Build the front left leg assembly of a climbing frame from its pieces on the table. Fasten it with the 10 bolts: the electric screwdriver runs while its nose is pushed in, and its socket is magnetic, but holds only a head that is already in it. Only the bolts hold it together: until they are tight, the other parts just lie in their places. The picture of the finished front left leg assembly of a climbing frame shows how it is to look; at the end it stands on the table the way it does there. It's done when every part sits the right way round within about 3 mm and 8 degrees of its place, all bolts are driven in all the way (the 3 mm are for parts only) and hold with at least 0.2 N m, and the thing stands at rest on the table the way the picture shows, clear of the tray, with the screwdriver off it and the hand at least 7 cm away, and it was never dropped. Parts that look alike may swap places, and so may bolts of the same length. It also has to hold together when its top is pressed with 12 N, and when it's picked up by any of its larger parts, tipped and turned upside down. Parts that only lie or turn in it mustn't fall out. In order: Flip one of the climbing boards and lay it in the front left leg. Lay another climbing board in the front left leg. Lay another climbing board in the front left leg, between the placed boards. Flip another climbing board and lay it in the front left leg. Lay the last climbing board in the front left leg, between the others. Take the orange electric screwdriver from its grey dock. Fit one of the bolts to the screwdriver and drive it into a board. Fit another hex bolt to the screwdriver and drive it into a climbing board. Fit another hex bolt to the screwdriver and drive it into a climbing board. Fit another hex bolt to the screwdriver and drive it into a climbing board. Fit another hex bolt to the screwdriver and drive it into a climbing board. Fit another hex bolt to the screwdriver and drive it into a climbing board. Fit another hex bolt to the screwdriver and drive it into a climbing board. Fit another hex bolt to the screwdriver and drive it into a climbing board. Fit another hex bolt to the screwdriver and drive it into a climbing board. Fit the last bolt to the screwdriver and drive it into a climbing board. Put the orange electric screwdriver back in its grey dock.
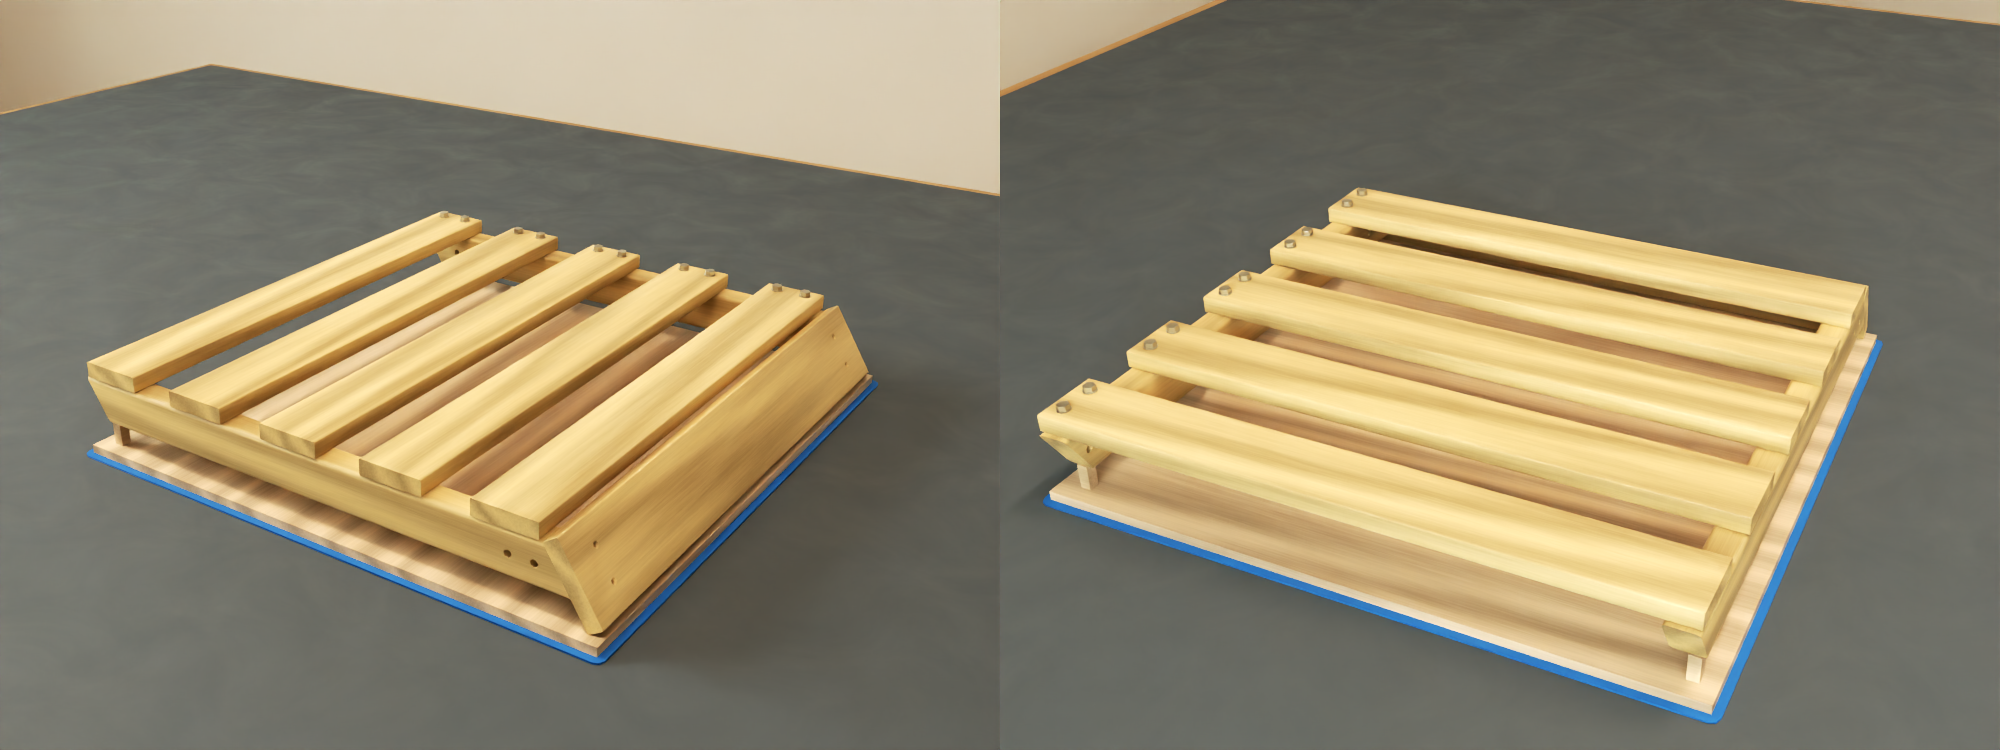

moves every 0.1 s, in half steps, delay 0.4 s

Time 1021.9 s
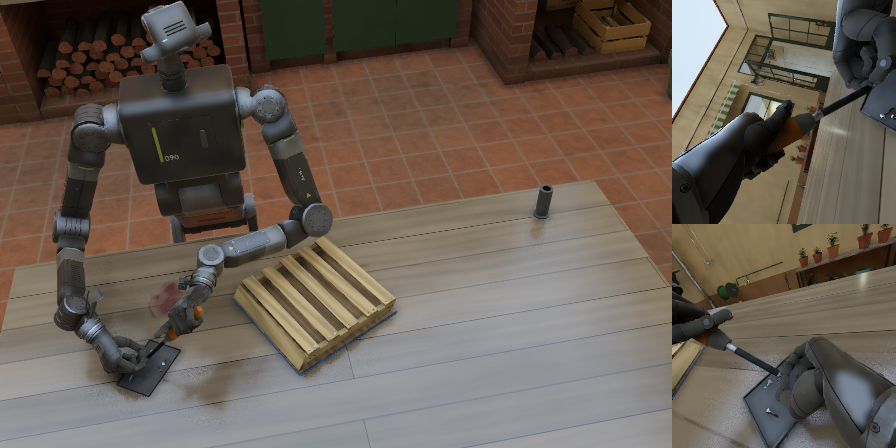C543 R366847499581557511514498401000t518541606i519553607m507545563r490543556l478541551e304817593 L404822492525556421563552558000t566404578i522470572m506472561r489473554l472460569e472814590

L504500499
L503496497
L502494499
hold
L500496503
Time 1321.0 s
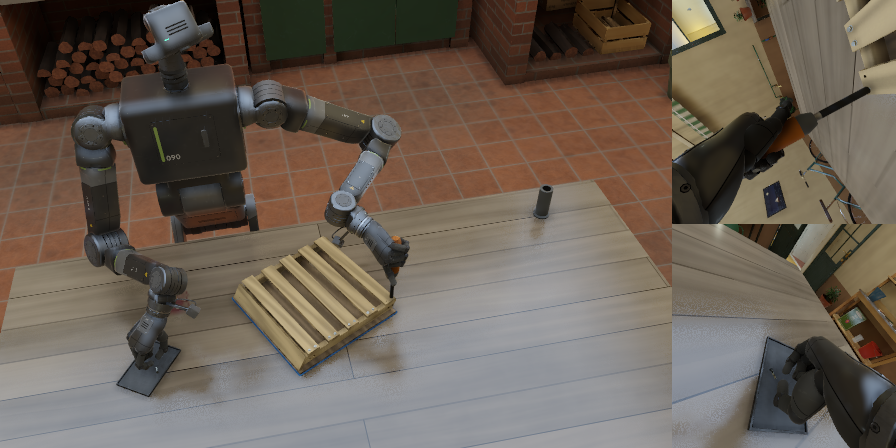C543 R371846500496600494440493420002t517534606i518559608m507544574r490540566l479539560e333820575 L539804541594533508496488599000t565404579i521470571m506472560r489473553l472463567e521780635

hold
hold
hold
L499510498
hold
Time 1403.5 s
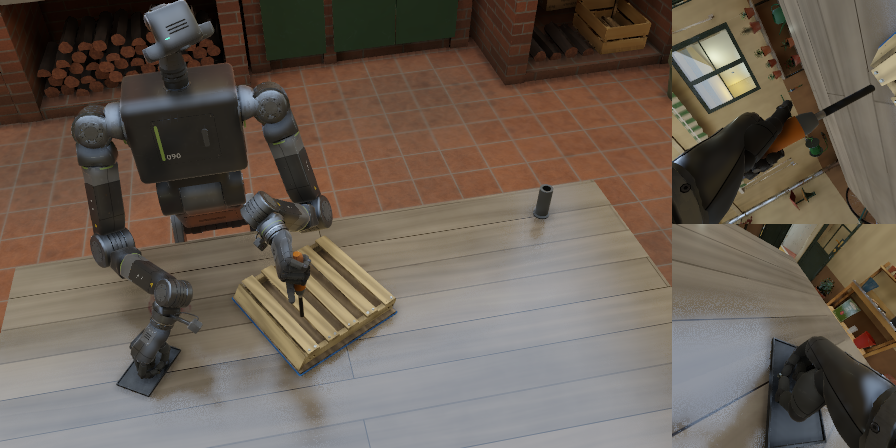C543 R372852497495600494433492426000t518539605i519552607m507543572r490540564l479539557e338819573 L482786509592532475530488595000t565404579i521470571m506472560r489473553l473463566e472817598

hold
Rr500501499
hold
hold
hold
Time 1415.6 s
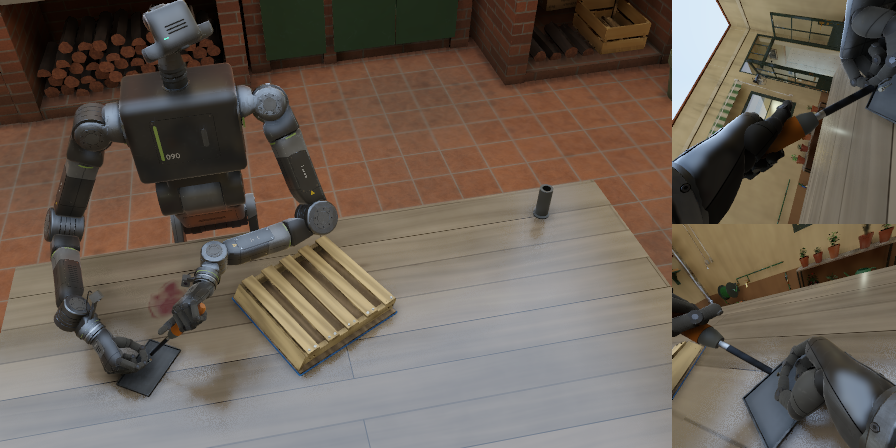C543 R367847499581557511515499401000t519541606i521550607m507545563r490543556l478542551e301814591 L406819493525556421562553558000t565404579i521470571m506472560r489473553l473464566e475811589

L498500501
hold
hold
hold
hold
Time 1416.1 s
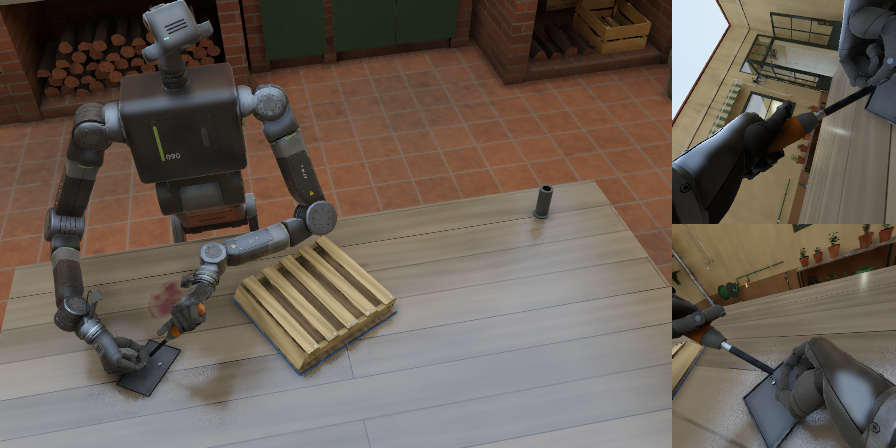C543 R367847499581557511515499401000t518541606i520550607m507545563r490543556l478542551e301814591 L405820493525556421562553558000t565404579i521470570m506472560r489473553l473464566e475811589

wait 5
L501496502
L504494502
L507490502
L512488503
L519482505
L525476506
L528470506
L531468506
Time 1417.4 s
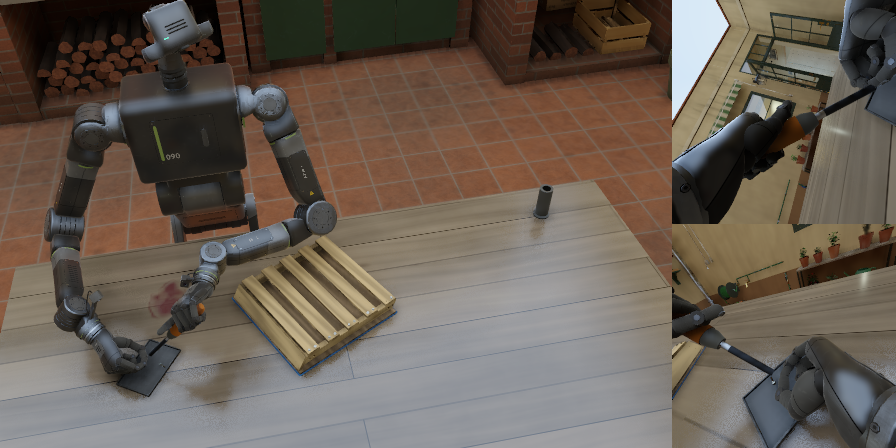C543 R367847499581557511515499401000t518541606i520550607m507545563r490543556l478542551e301814591 L406820493525556421562553557000t565404579i521470570m506472560r489473553l473464566e475811589

L528470506e527484496
L521478504
L512486503
hold
hold
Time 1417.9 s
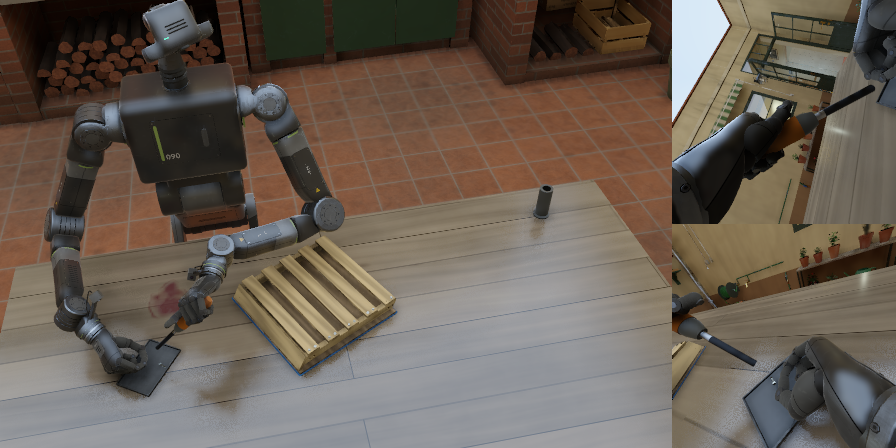C543 R367847499581557511515499401000t518541606i520550607m507545563r490543556l478542551e301814591 L411814494525556421562553557000t565404579i521470570m506472560r489473553l473464566e481809589

hold
hold
hold
hold
hold
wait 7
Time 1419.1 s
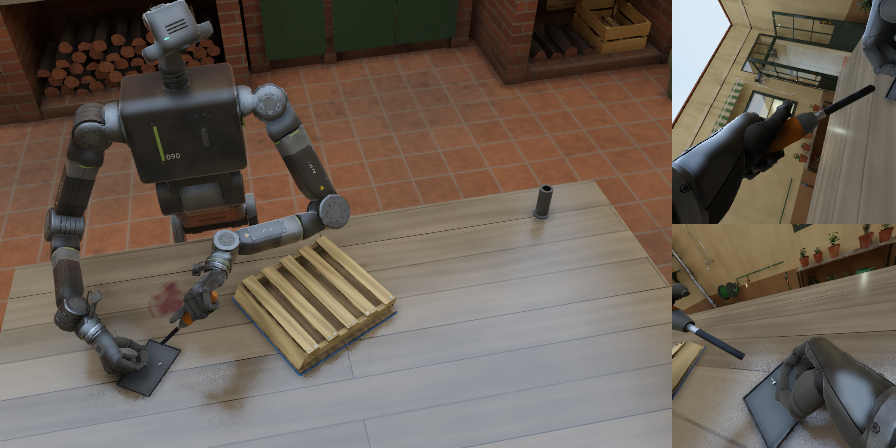C543 R367847499581557511515499401000t518541606i520550607m507545563r490543556l478542551e301814591 L414811495525556421562553558000t565404579i521470570m506472560r489473553l473464566e484807589

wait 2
R500494500t500505497m500500501 L507494502
R499484498499500506500t500501498i500501499m500499504r500500503l501498502 L522490505
R495474497497500515500t500496500i499507501m499499506r501497505l501497504 L545482508
R487468493494500531500t500493501i499509501m499498508r500498508l501498507 L571474512
R480466488492500545500i499507501m500499507l500499506 L587466515501500502500e575460527
R476466483491500556500m500500502r500500504 L591464514l500500498
R477468480489500563500i499501500m500500502r500500502 L576470511
R474472480487500564500m500501502 L549480507
R475476482489500563500 L524490504
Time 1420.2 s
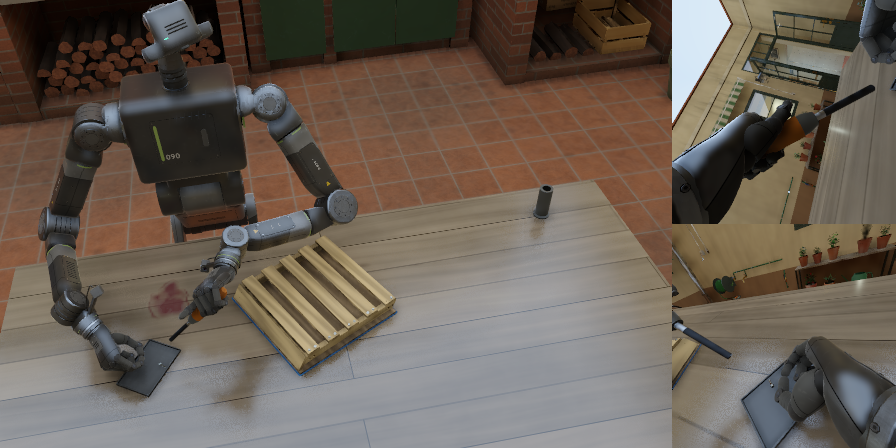C543 R365843498575566510515498401000t518538606i519556608m506543569r490540561l479539555e297812589 L422808496525556421562553557000t565404579i521470570m506472560r489473553l473464566e491805592

R475478482490500562500 L508494501
R479480483490500552500
R486484488493500539500
R492492493496500524500
hold
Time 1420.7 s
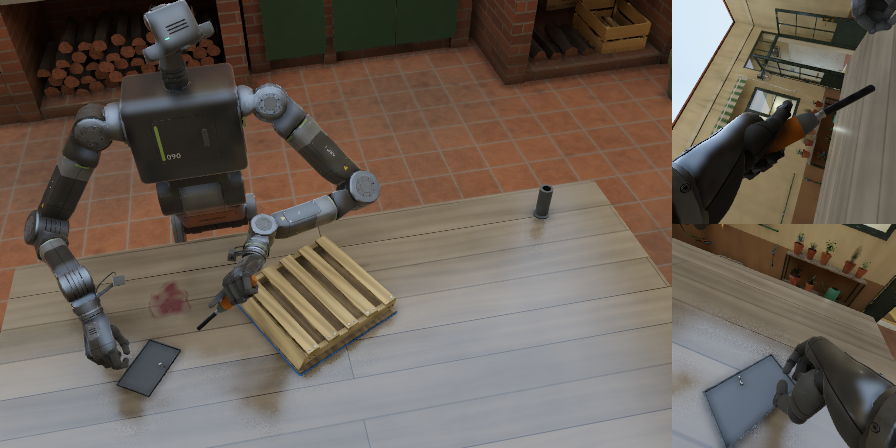C543 R357836493530595503516498401003t518534607i518560608m506543574r490541566l478539559e294807578 L438802498525556421562553558000t565404579i521470570m506472560r489473553l473464565e504796598

R498498501500500503500
hold
hold
hold
hold
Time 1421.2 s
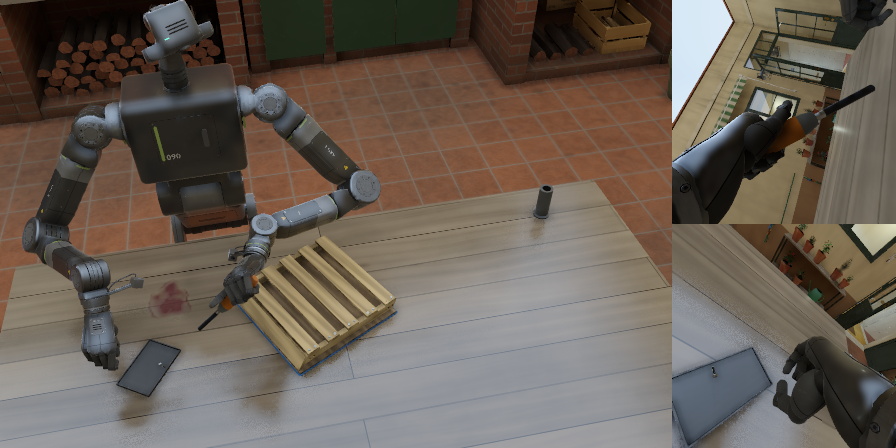C543 R353832490501600498516497401003t518534607i518560608m506544574r490541566l478539559e297805571 L439802498525556421562553558000t565404579i521470570m506472560r489473553l473464565e505796598

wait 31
R503498500500496500500
R507498502500486500500
R514498504500472500500
R521496507502456499500
R526496507502442499500
R530496509500432497500
R533496509502430496500
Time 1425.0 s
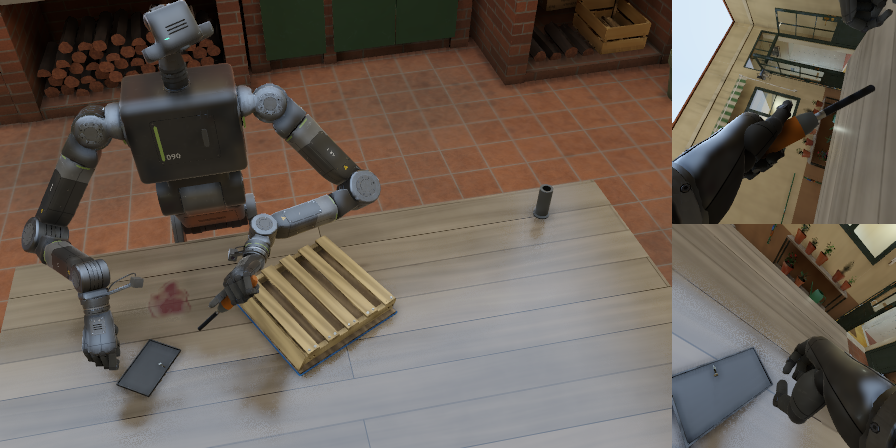C543 R354832490501600498520498402003t518534607i518560608m506544574r490541566l478539559e297805570 L439802498525556421562553558000t565404579i521470570m506472560r489473553l473464565e504796598

R535496508502428496500
R533496509502428496500
R530502509500428497500
R527508509500428497500
R527516509499428496500
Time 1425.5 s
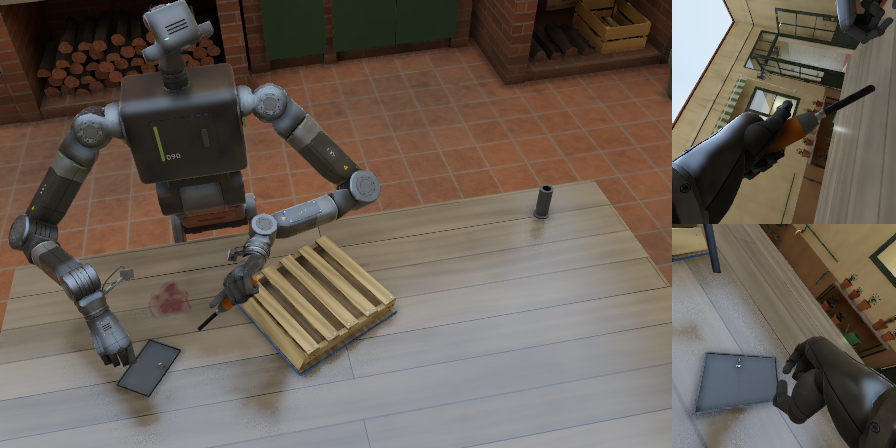C543 R362832491503600500565498424003t518534607i518560608m506544574r490541566l478539559e292798566 L439802498525556421562553558000t565404579i521470570m506472560r489473553l473464565e504796598

R526522507499428496500
R523524507499428496500
R523522507500428497500
R525522508500428497500
R525524508497430497500
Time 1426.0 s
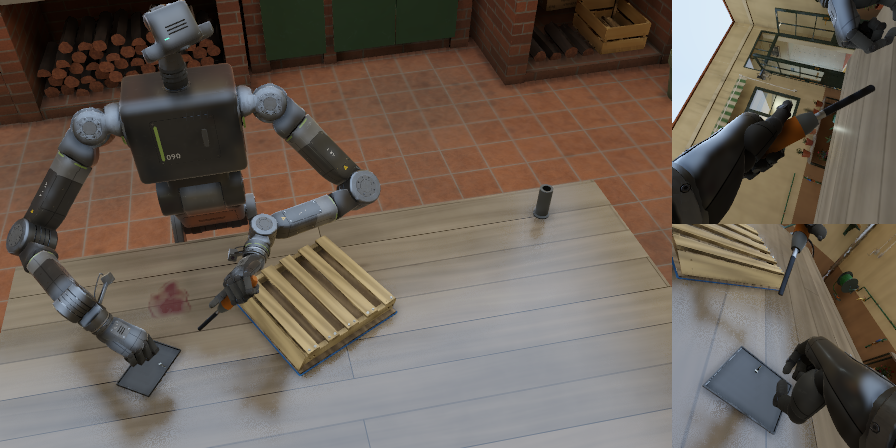C543 R371834493504600503598497478003t518534607i518560608m506544574r490541566l478539559e297795556 L439802498525556421562553558000t565404579i521470570m506472560r489473553l473464565e504796598

R522524508497430497500
R520524509497430497500
R520522509500432497500
R517520509499440498500
R512512506499456498500
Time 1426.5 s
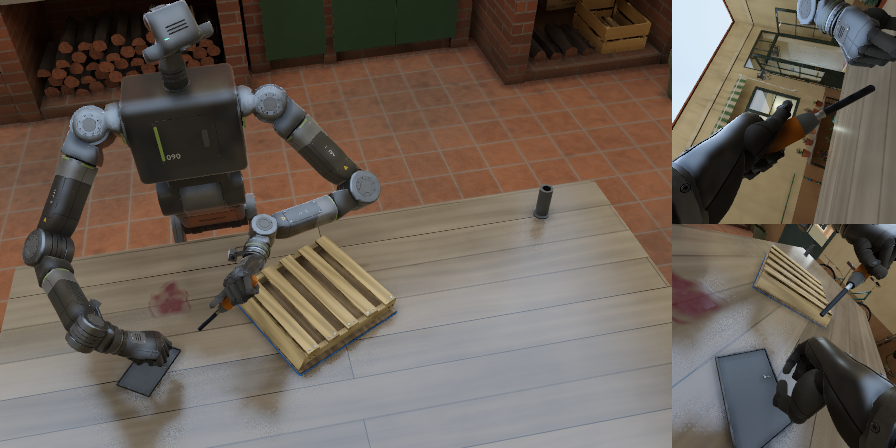C543 R379841496504600505591494541003t518534607i518560608m506544574r490541566l478539559e312793545 L439802498525556421562553558000t565404579i521470570m506472560r489473553l473464565e504796598

R508506504499472498500
R503502503500486500500
hold
hold
hold
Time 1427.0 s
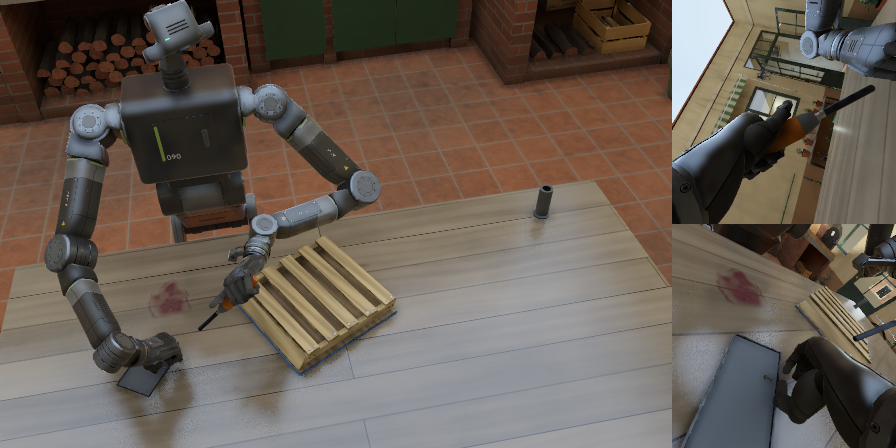C543 R384846499504600507557492582003t518534607i518560608m506544574r490541566l478539559e329789537 L439802498525556421562553558000t565404579i521470570m506472560r489473553l473464565e504796598

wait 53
R497500503
R493502503
R487508506499500498500
R483512508
R485516507
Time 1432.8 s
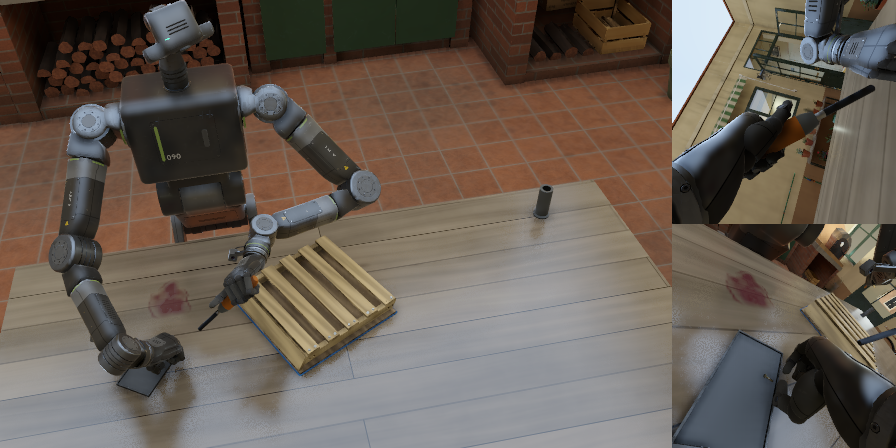C543 R384847499503600507552492585003t518534607i518560608m506544574r490541566l478539559e332789536 L439802498525556421562553558000t565404579i521470570m506472560r489473553l473464565e504796598

R489516506
R494512505498500501500
R497506503
R498502501
hold
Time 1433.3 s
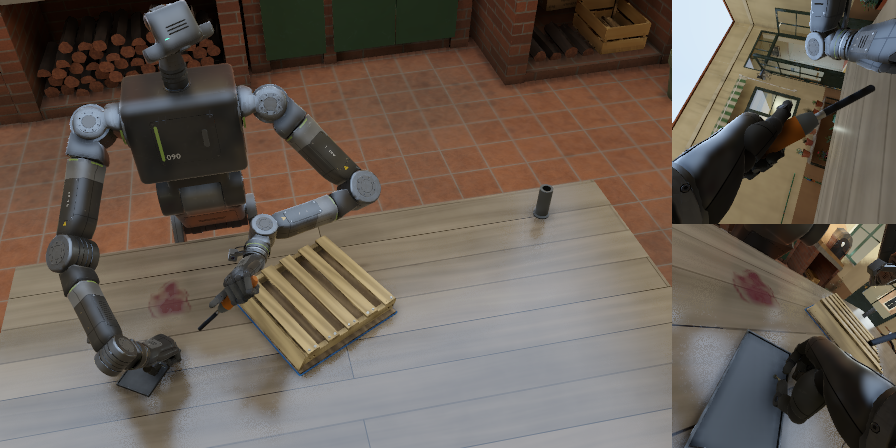C543 R381850500504600507552492585003t518534607i518560608m506544574r490541566l478539559e329790538 L439802498525556421562553558000t565404579i521470570m506472560r489473553l473464565e504796598

Rt499500499
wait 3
R500500503
hold
hold
R498502501
hold
R498500501
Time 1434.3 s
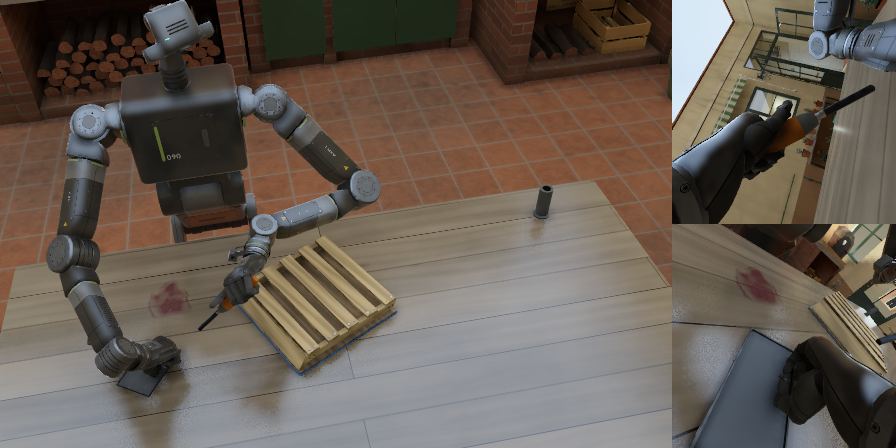C543 R380852501503600506552493585003t517534606i518560608m506544574r490541566l478539559e329791538 L439802498525556421562553558000t565404579i521470570m506472560r489473553l473464565e504796598

Rt501502499i501498499m500500499
Rt501505498i501495498m500500497r500500497l501501498
Rt501506498i501494498
Rm500500497r500500497l501500497
R501498502i500497499m500500497r500500497l500500498
R501500502t500499501i500501501m500500497l500500498
Rm500500497r500500497l500500498
R498502501t500499502r500501498l500501498
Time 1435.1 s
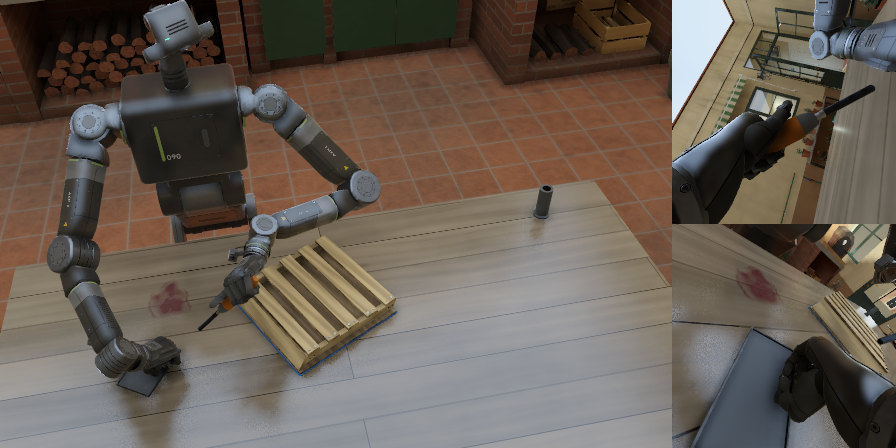C543 R380852500503600506552493585000t518539604i519555606m506544571r490541563l479540557e329791538 L439802498525556421562553558000t565404579i521470570m506472560r489473553l473464565e504796598

Rt499497502i499504502m500500501r500501500l500501500
R498500501t499499501i499501501m500500502r500500502l500500502
Rt500501501i500499501m500500501r500500501l500500501
Rt500502500i500497500m500500499r500500499l500500499
Rm500500497r500501498l500501498
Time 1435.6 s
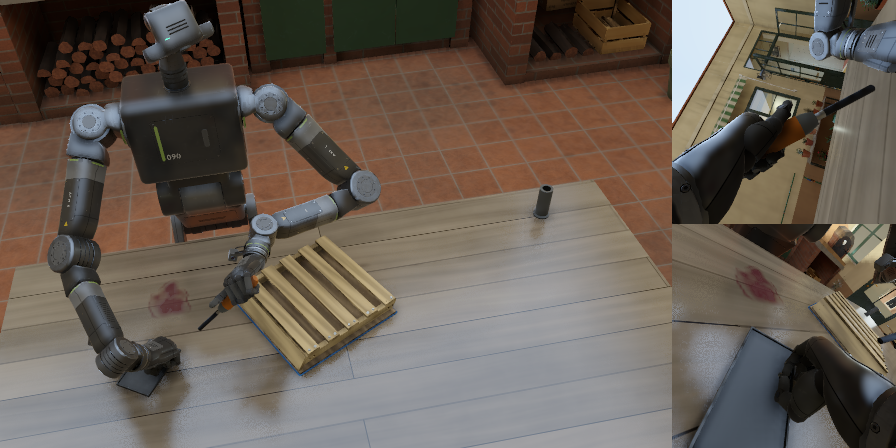C543 R381852500503600506551493585000t518539604i519554606m507544567r490541560l479541554e330791538 L439802498525556421562553558000t565404579i521470570m506472560r489473553l473464565e505796598

Rr500501498l500501498
Ri500499500m500501499l500500499
R498500501t500502499i500498499
Rt500504498i500496498m500501499r500500499
Ri501496498m500500498r500501498l500500499
Rm500500498l500501498
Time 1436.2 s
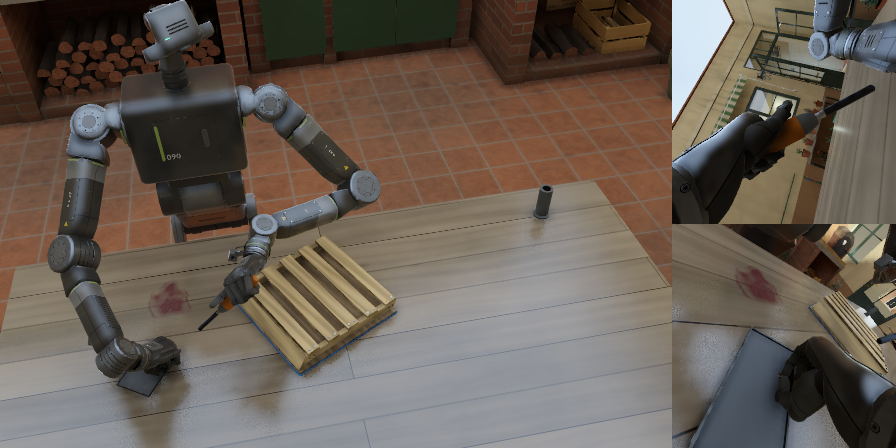C543 R381852500503600506551493585000t518540605i519554606m507544566r490542559l478541553e330791538 L439802498525556421562553558000t565404579i521470570m506472560r489473553l473464565e504796598

Rm500500498
Rr499500499
R497500503
hold
Rr500501499
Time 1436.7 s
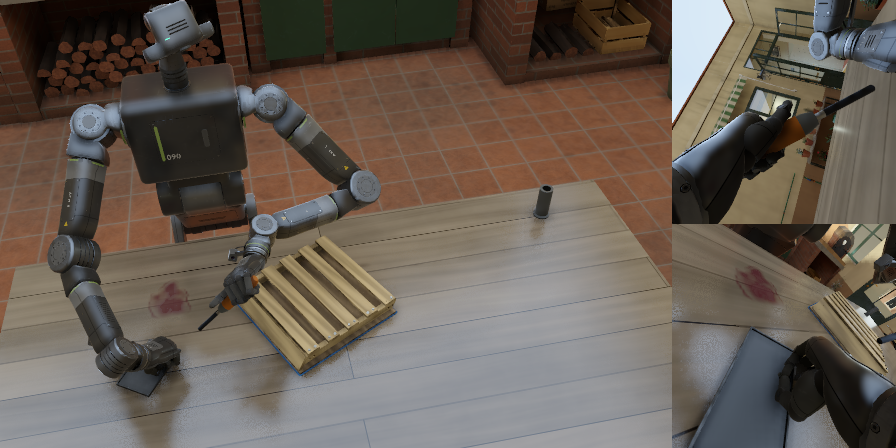C543 R381852500503600506552493585000t518540605i519554606m507544564r490543557l478541552e330791538 L439802498525556421562553558000t565404579i521470570m506472560r489473553l473464565e504796598

hold
hold
hold
hold
hold
hold
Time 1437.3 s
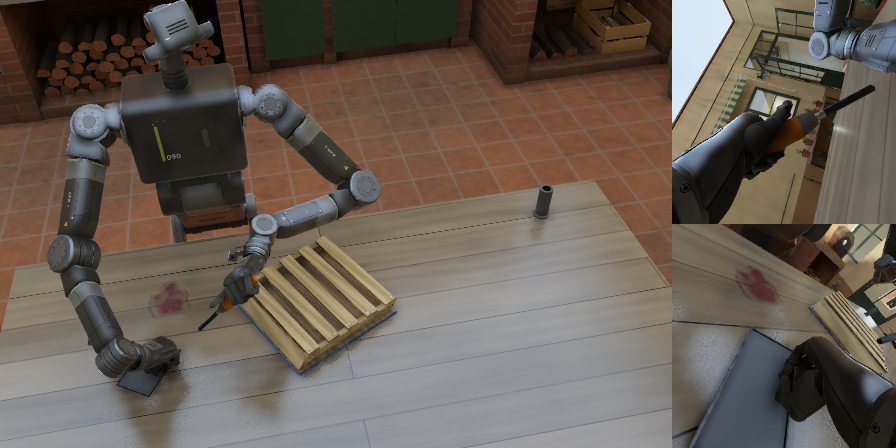C543 R381852500503600506552493585000t518540605i519554606m507545563r490543556l478542551e329791538 L439802498525556421562553558000t565404579i521470570m506472560r489473553l473464565e504796598

Rt501504499
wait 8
Re508512507
hold
hold
hold
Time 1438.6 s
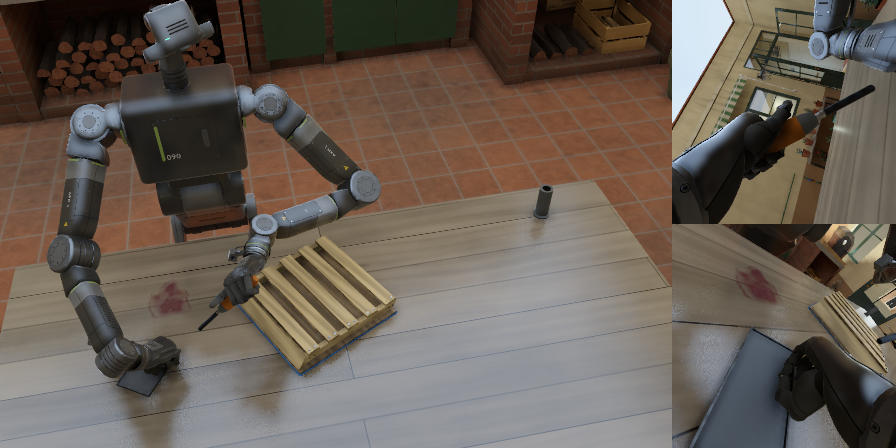C543 R381852500503600506552493585000t518541605i519554607m507545563r490543556l478542551e329791538 L439802498525556421562553558000t565404579i521470570m506472560r489473553l473464565e505796598

hold
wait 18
Re514516512
hold
Ri501495498
hold
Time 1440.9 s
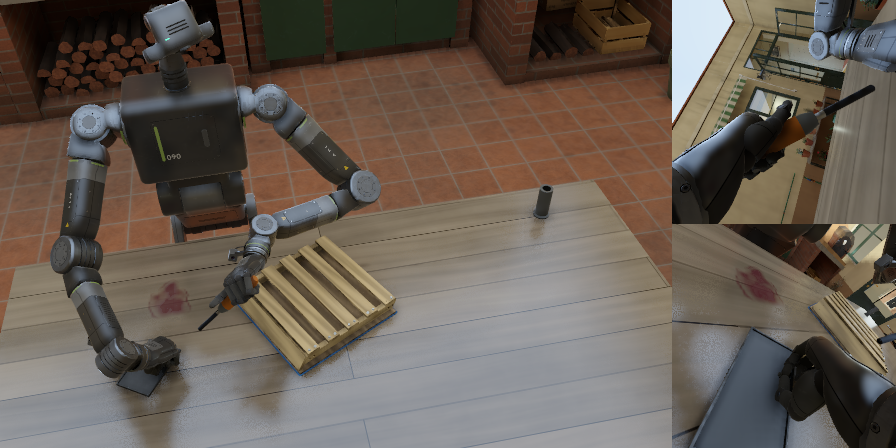C543 R381852500503600506551493585000t518541605i519554607m507545563r490543556l478542551e330792539 L439802498525556421562553558000t565404579i521470570m506472560r489473553l473464565e505796598

hold
Rt500502500i499497499
Rt500501500i499498499m500500501r500499502l501499501
Rm500500502l501499502
Rt501502499i501497498r500499502
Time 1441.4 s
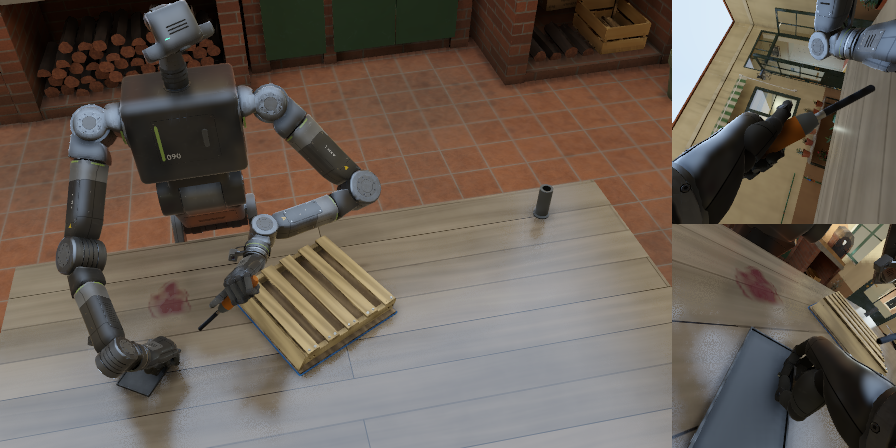C543 R381852500504600506552493585000t518540605i520554607m507545563r490543556l478542551e332794541 L439802498525556421562553558000t565404579i521470570m506472560r489473553l473464565e504796598

Rt501503499i501496498
hold
R497498503r500500499
R497496503l500500499
R497490503500502500500
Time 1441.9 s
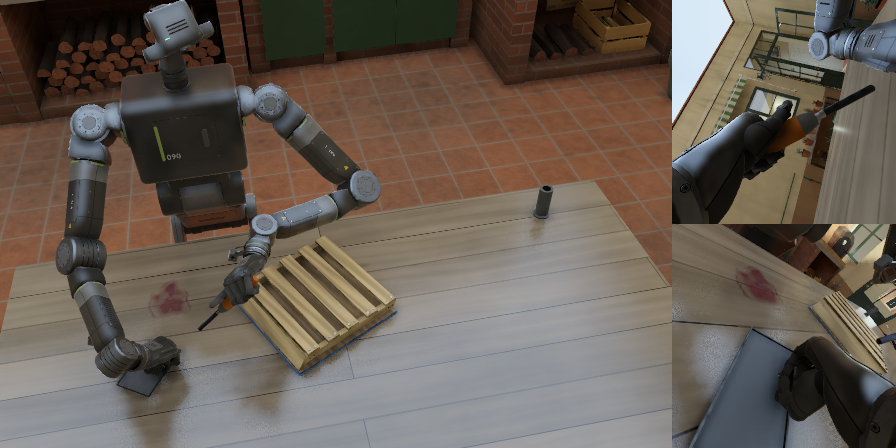C543 R381852500503600506551493585000t518540605i519554607m507544565r490542558l478541553e332794541 L439802498525556421562553558000t565404579i521470570m506472560r489473553l473464565e504796598

R497482500502506499500t500505498i500496498m500500499
R497480500502518496500i501495497r500501499l500501499
R496482501502532493500m500500498
R493488503504548492500r500501499
R488490502507562489500
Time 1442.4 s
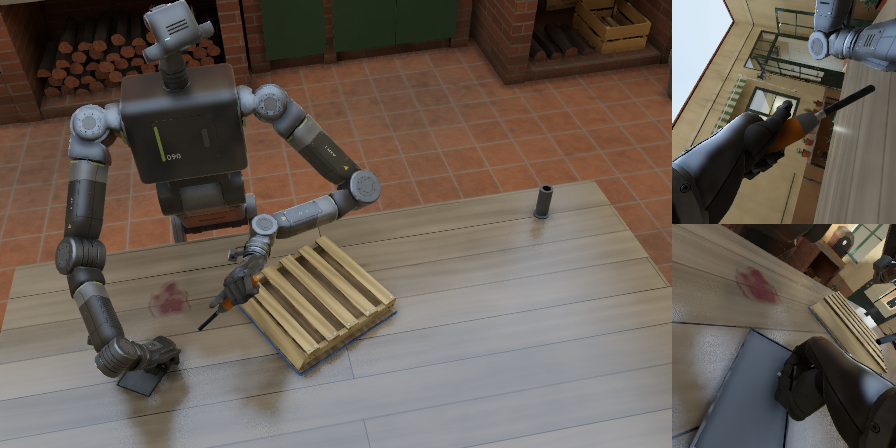C543 R380851500503600506552493585000t519540606i519553607m507545565r490542557l478541552e332794541 L439802498525556421562553558000t565404579i521470570m506472560r489473553l473464565e504796598

R490490500510568487500
R489490499510572487500
R490492500513572487500
R490492503516570487500
R490492503517568489500
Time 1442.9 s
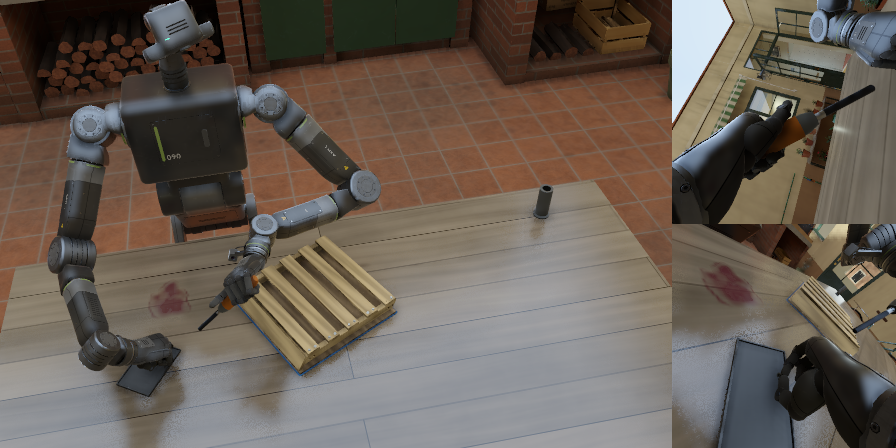C543 R379848500511599507576487564000t518541606i520553607m507545563r490543556l478542551e323799547 L439802498525556421562553558000t565404579i521470570m506472560r489473553l473464565e505796598

R490492500520568489500
R488492502521570488500
R490492503523568487500
R490496503526564482500
R488498502530560476500
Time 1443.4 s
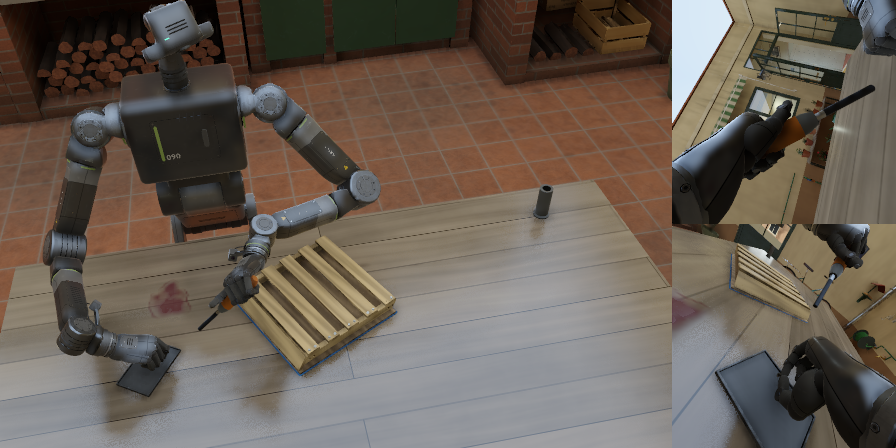C543 R376846498526596507596473505000t518541606i520553607m507545563r490543556l478542551e311808563 L439802498525556421562553558000t565404579i521470570m506472560r489473553l473464565e505796598

R488502502534558472500 L500492503
R488502502537556470500 L496486501
R490502503539552469500 L483488498
R490502503542550469500 L465500498
R488502502546546471500 L437516492
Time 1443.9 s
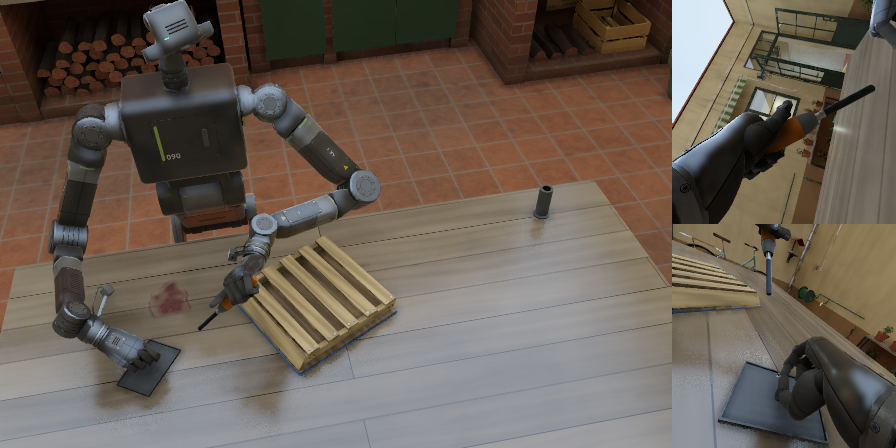C543 R372845497544589508576467445000t518541606i520553607m507545563r490543556l478542551e307814579 L439802498525556421562553558000t565404579i521470570m506472560r489473553l473464565e505796598

R490504503547542472500 L413526488
R491502502538532477500 L402536486e417544464
R494502502530524483500 L403548488
R497498500517512492500 L421558491
R500500500507504497500 L437564494
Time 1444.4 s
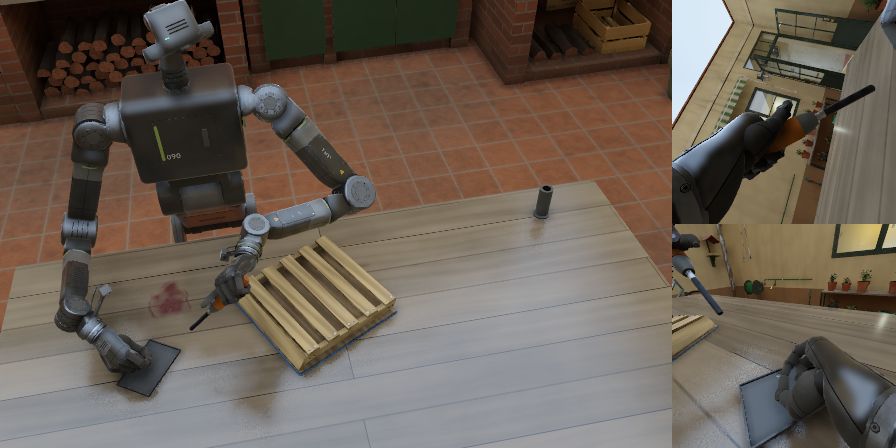C543 R368847498571570510533480408000t518541606i520553607m507545563r490543556l478542551e310819592 L432802497525556421562553558000t565404579i521470570m506472560r489473553l473464565e499800594

L460548498l500500498
R503498500 L476528499
L492508499e493500495
hold
hold
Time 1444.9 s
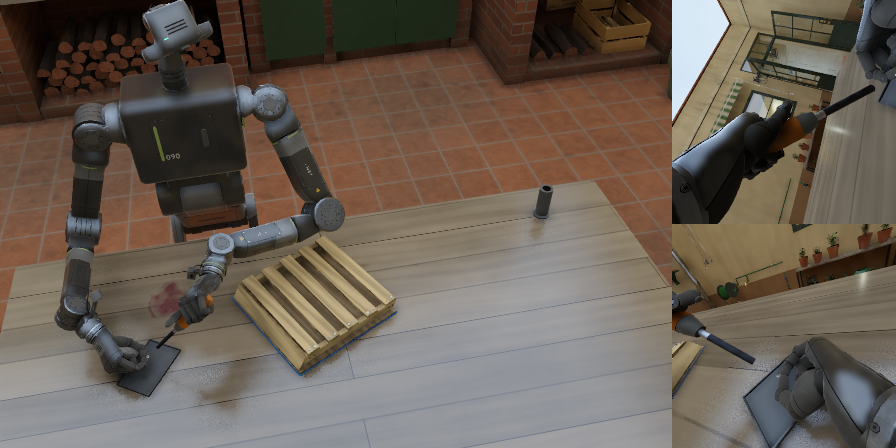C543 R367848499581557511514499401000t518541606i520553607m507545563r490543556l478542551e312820595 L410816494525556421562553558000t565404579i521470570m506472560r489473553l473464565e479810589

hold
hold
hold
hold
hold
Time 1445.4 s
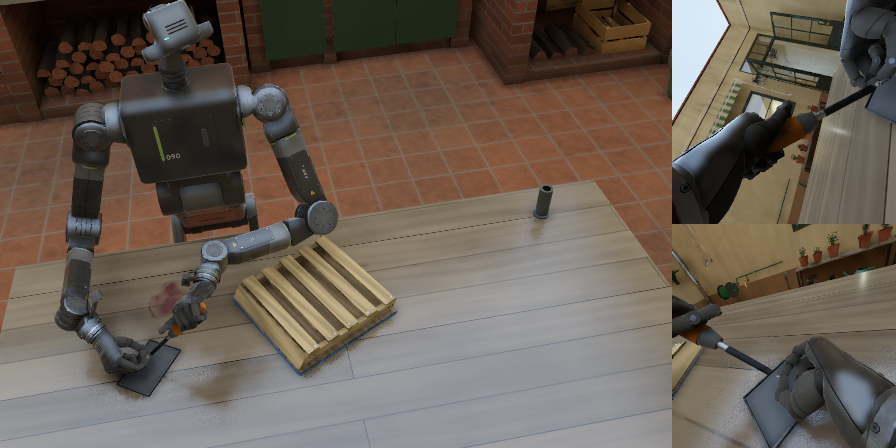C543 R367848499581557511515499401000t518541606i520553607m507545563r490543556l478542551e312820595 L406820494525556421562553558000t565404579i521470570m506472560r489473553l473464565e476812589

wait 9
Rt501505498
hold
hold
hold
hold
hold
hold
L500498500
L499498498
L497498497
L497500497
L499502498
L497502500
hold
hold
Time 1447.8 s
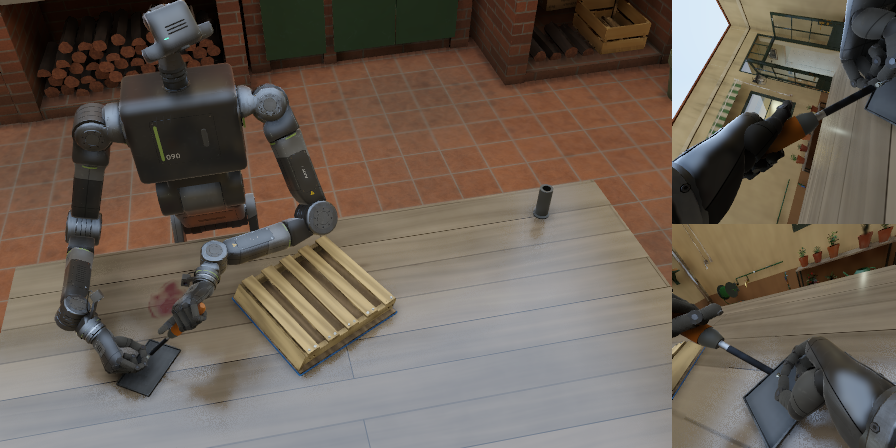C543 R367848499581557511515499401000t518541606i520553607m507545563r490543556l478542551e312820595 L406820493525556421562553558000t565404579i521470570m506472560r489473553l473464565e475812589

L501498502
hold
hold
hold
hold
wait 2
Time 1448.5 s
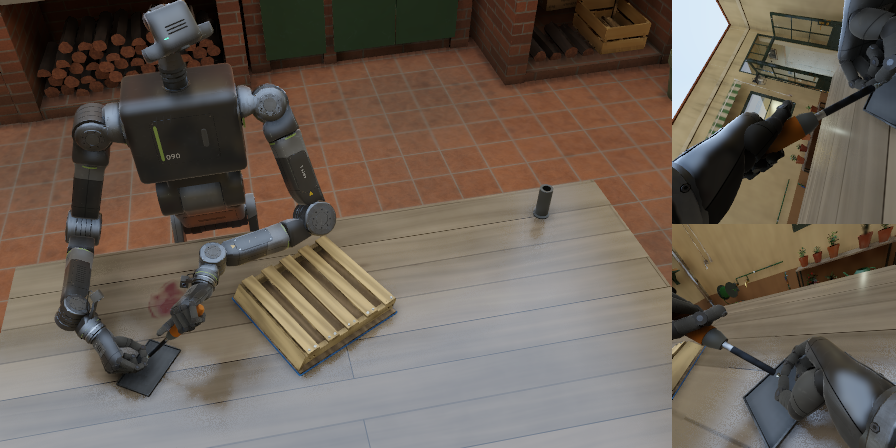C543 R367848499581557511515499401000t518541606i520553607m507545563r490543556l478542551e312820595 L405821493525556421562553558000t565404579i521470570m506472560r489473553l473464565e474812589

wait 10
L498498501
L494500499
hold
L500500503
L503500503
L503500500
L503498497
L502498496
L500496497
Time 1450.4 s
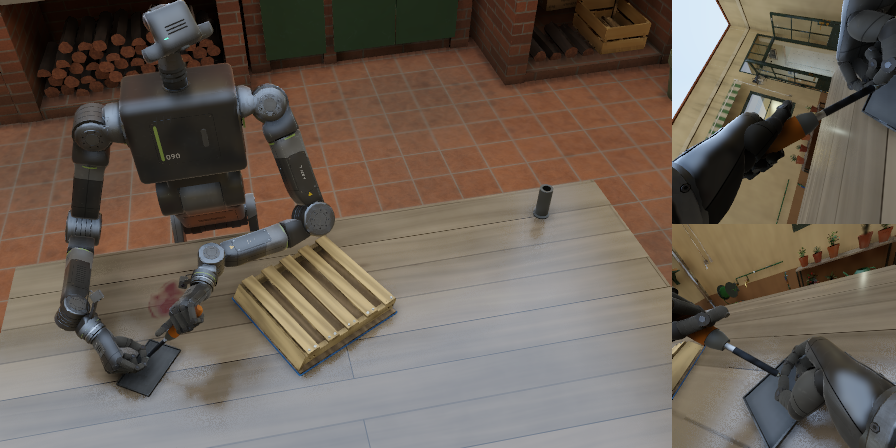C543 R367848499581557511515499401000t518541606i520553607m507545563r490543556l478542551e312820595 L404821493525556421562553558000t565404579i521470570m506472560r489473553l473464565e473812589

L498494501
L498494504
L499498506
L501502504
L504502502
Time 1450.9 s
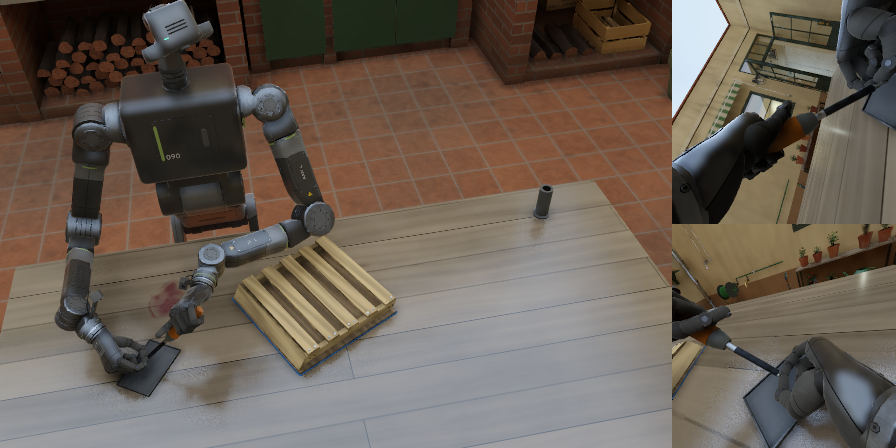C543 R367848499581557511515499401000t518541606i520553607m507545563r490543556l478542551e312820595 L404821492525556421562553558000t565404579i521470570m506472560r489473553l473464565e473812589

hold
L503500497
hold
L499496498
Rt501505497
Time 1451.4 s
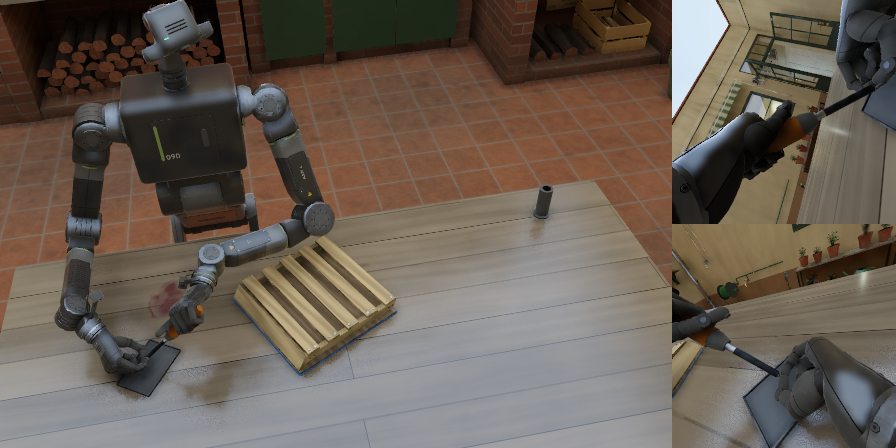C543 R367848499581557511515499401000t518541606i520553607m507545563r490543556l478542551e312820595 L404821493525556421562553558000t565404579i521470570m506472560r489473553l473464565e473812589

L500496503
hold
hold
hold
hold
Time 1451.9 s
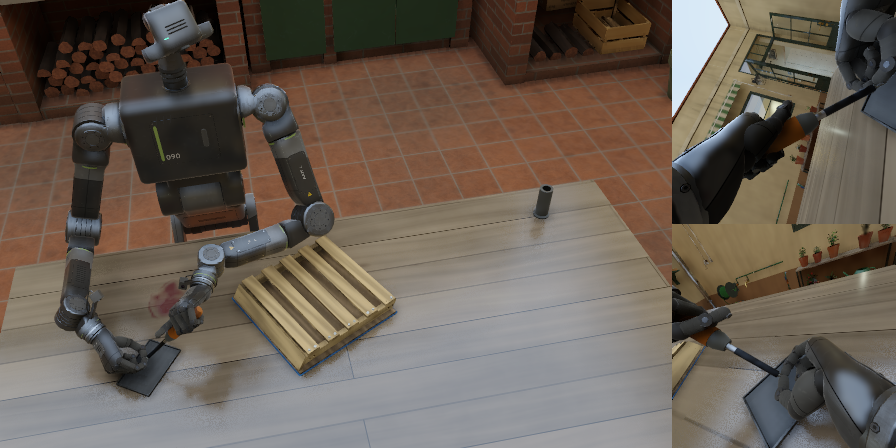C543 R367848499581557511515499401000t519541606i520553607m507545563r490543556l478542551e312820594 L404821492525556421562553558000t566404579i521470570m506472560r489473553l473464565e473812589

hold
hold
hold
L503496500
hold
hold
L501498502
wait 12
L500498500
L497496500493508501500
L495494497484516500500
L495494497480520498500l500500498
L495492497480520498500
L495492497480520498500
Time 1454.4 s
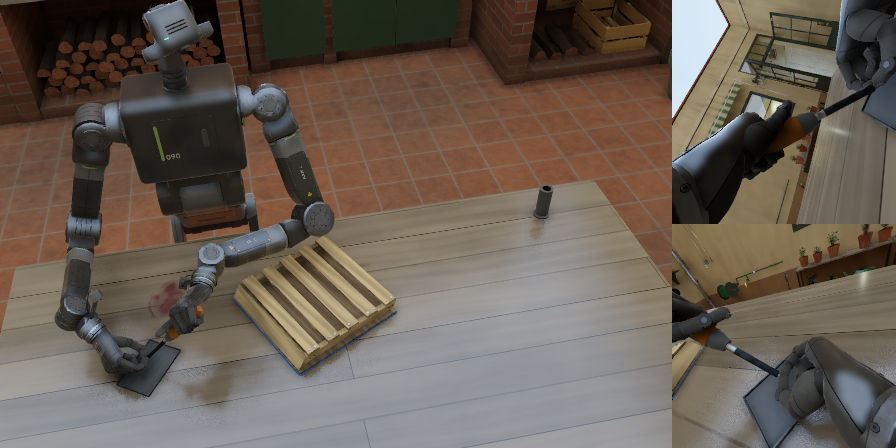C543 R367848499581557511515499401000t519541606i520553607m507545563r490543556l478542551e312820594 L404821493525556421562553558000t565404579i521470570m506472560r489473553l473464565e473812589

Ri500495498 L493490498480520498500
Rt501503498i500497499 L493492498480520498500
Rm500500502r500499501l501499501 L494492499483518498500l500500498
Rm500500503r500499502l501499502 L500496500496504501500
Rr500499502 L504502502511488504500
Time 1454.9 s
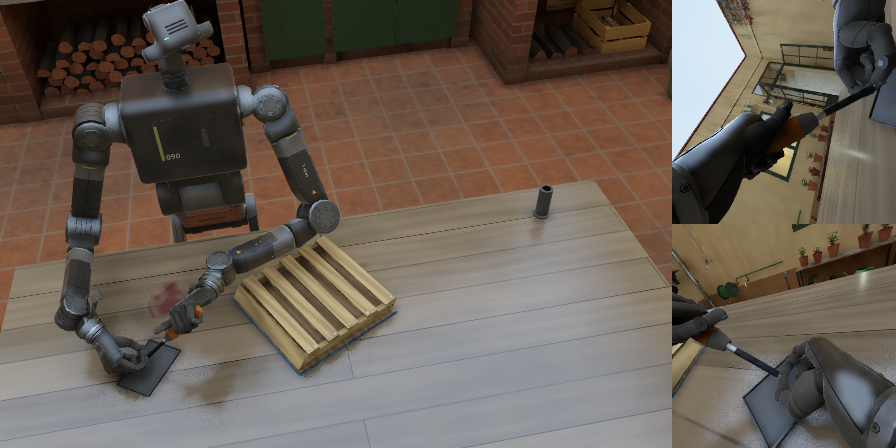C543 R367848499581557511515499401000t519541606i520553607m507545563r490543556l478542551e312820594 L402819491512542410571559537000t566404579i521470570m506472560r489473553l473465565e477811590

Rm500500502 L505504503522478505500
R501496502t500503498r500500501l500500501 L507506505525476506500
L508506507525474506500
L508506507525474506500
Rt500504498 L508504507525474503500
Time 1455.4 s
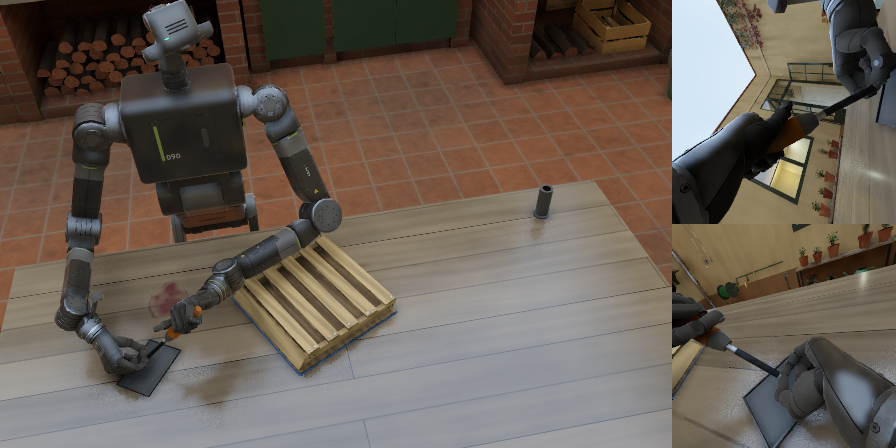C543 R367848499581557511515499401000t519540606i519553607m507544566r490542558l478541553e312820595 L401818491506535407574561528000t566404579i521470570m506472560r489473553l473465565e478812591

L506504508525474503500l500500498
Rt501505497i501496498m500500499r500500499l501500499 L506504508525474506500
Rt501506497i501495498m500500498r500500498 L505506509525474506500
Ri501495497m500500497r500501498l500501498 L505506509525474506500
Rr500501498 L505506509524476504500
